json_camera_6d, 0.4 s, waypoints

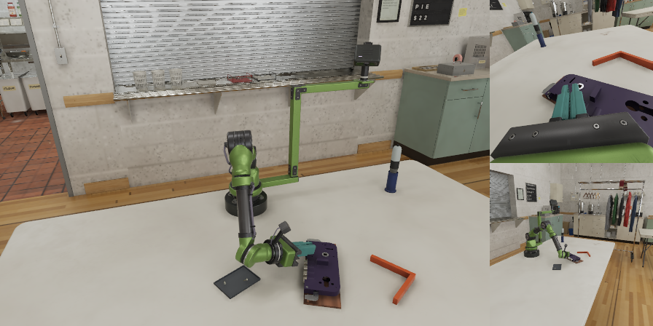R 196 259 1053, 86 5 51, 47 33 -82, 6. Camera 725, -2 -91 -40
{"arm": {"position": [0.196, 0.259, 1.053], "rotation": [0.215, -0.942, -0.259, 0.469, 0.332, -0.818], "gripper": 0.006}}

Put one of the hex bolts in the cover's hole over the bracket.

{"arm": {"position": [0.201, 0.262, 1.055], "rotation": [0.195, -0.936, -0.292, 0.459, 0.350, -0.817], "gripper": 0.005}}
